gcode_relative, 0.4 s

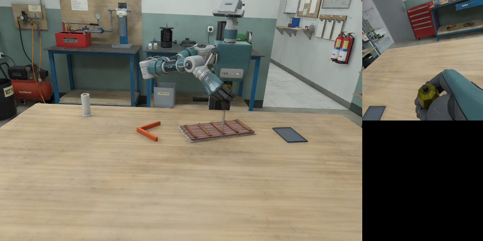R 581 -67 186, -2 79 -61, 100 -1 -4, 0, tips 14 40 122, 22 50 123, 5 50 123, -10 44 55, -22 42 51. Base. Camera 1684 -306 527, -92 2 -38, 1 100 4

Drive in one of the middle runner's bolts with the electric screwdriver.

M100 (index) 0.0 -1.1 -0.5
M100 (middle) 0.0 -1.9 -0.9
